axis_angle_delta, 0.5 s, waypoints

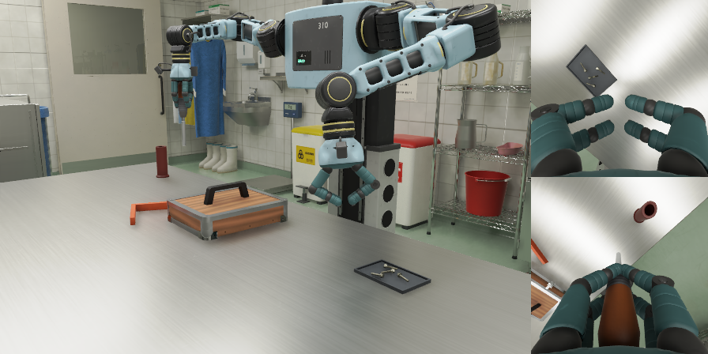R 302 -440 270, 0 0 -100, -71 -71 0, 0, tips 20 -3 130, 19 7 130, -19 5 130, -19 -7 130. L 444 406 117, 4 19 -98, 68 -72 -11, 12, tips 19 14 108, 19 -14 108, -19 -14 108, -19 14 108. Base. Camera 1092 961 366, -62 -76 -22, -77 63 -1

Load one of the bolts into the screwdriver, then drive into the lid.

right position: 0.0 0.0 0.1; rotation: 0.77 0.64 0.04 0.1; thumb: -0.2 2.2 -1.6; index: 0.0 -3.4 -2.5; middle: 0.0 -3.2 -2.5; ring: 0.0 3.2 -2.4
left position: -0.5 3.4 -4.9; rotation: 0.01 -0.13 0.99 35.3; gripper: 1.0; thumb: 0.0 0.0 0.1; index: 0.0 0.1 0.1; middle: 0.0 0.1 0.1; ring: 0.0 0.0 0.1
base: 0.0 0.0 0.0
